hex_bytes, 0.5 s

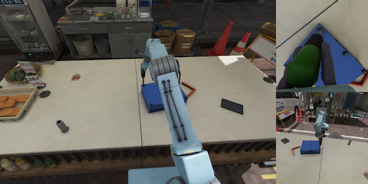R 43 554 768, -26 95 19, 35 -10 93, 30. Base. Camera 806, 0 72 69, 100 0 0

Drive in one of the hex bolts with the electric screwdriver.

81B8007BD800800800FFF800800800
